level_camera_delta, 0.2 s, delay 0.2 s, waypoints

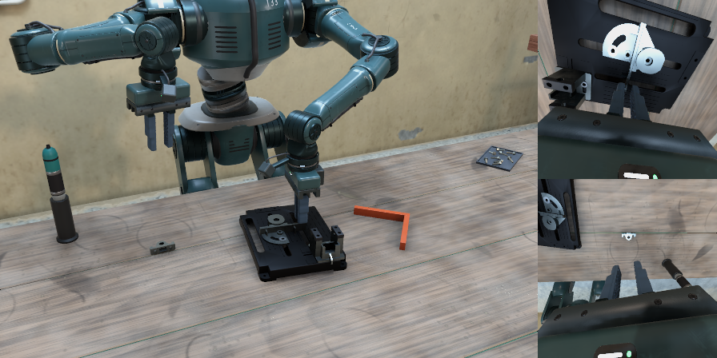R -216 399 944, -8 100 4, -81 -4 -59, 24. L 71 591 981, 1 100 0, -24 0 97, 12. Base. Camera 655, 0 45 89, 100 0 0

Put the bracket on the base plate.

R467579523520478526522 L542448528501509500500 B501500500
